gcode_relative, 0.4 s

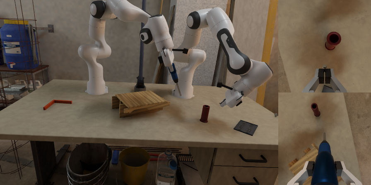R 502 155 321, 6 39 -92, 97 -23 -4, 37. L 544 453 139, -23 -54 -81, -92 39 0, 2. Camera 1473 -35 515, -94 2 -33, 0 100 5

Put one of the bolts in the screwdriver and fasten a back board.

T1 G91 G1 X1.5 Y1.2 Z-0.9 A0.6 B-0.3 C-0.7 S26.9
T2 G91 G1 X-10.1 Y-93.7 Z14.8 A-14.0 B5.7 C4.8 S0.0
